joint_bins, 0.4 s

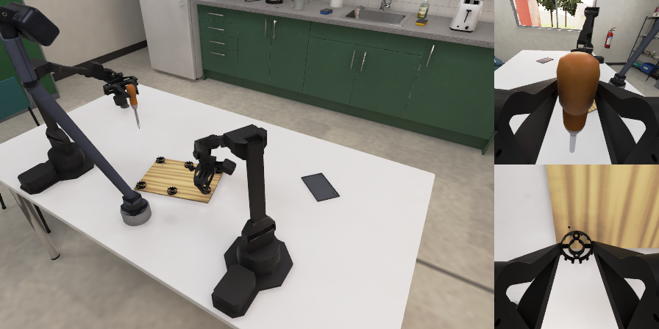R joints 64 7 117 1 56 134, 209 -160 807, -1 0 -100, 94 33 -1, 38. L joints -4 -3 119 75 100 62, 334 296 1027, -20 -97 -15, -98 20 1, 37. Camera -491 -757 1633, 68 40 -62, 52 -86 0

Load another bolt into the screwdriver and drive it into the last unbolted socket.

132 134 133 128 117 131 128 128 128 128 128 128 128 122
